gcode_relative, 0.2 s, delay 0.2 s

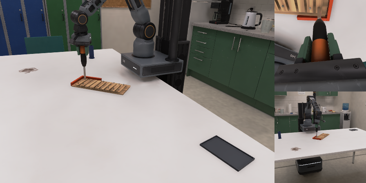R 469 38 181, -7 -13 -99, 87 -48 0, 33. Base. Camera 726 1208 469, -42 -81 -41, -89 45 3

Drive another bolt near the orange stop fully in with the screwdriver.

G91 G1 X-4.3 Y1.7 Z1.7 A-0.5 B-1.5 C0.0 S0.1
